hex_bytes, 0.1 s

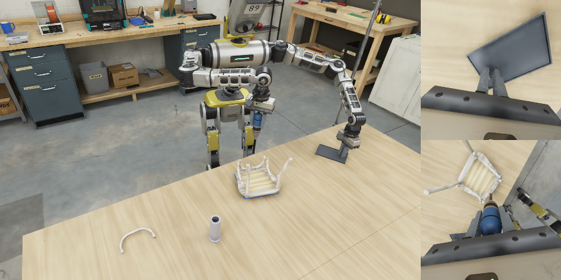R 206 627 952, 1 100 0, -90 1 44, 35. L 692 890 1082, -3 100 -1, -32 0 95, 10. Base. Camera 907, 1 60 80, 100 -2 0

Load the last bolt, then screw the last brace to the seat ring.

800800800800800800C628007EF807800800800E8A800800800
